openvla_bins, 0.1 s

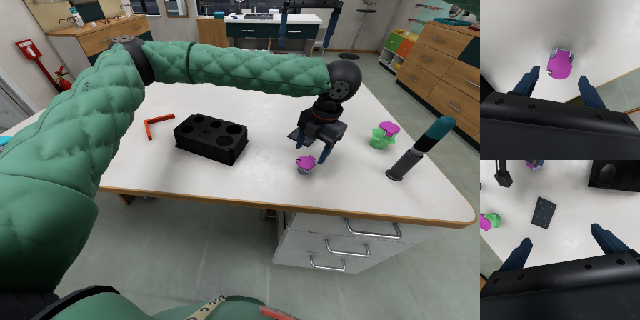R 178 -330 492, 1 70 72, -99 -8 9, 110. L 213 -24 534, 0 69 72, 59 58 -56, 72. Base. Camera 458, 0 -70 -72

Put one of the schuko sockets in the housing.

128 128 128 128 128 128 255 128 131 131 128 128 128 167 128 128 128
